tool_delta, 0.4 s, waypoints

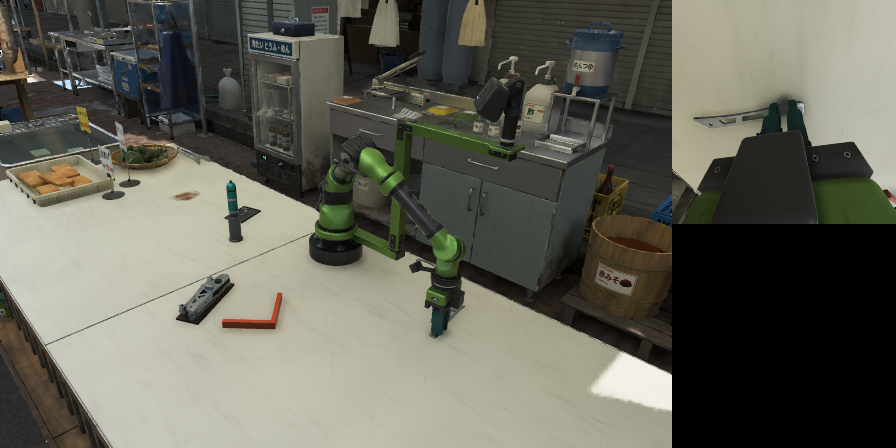R 261 768 978, 0 100 0, -60 0 -80, 14. Camera 785, 0 45 89, 100 -1 0

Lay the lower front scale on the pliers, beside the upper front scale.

R499502478500500500496
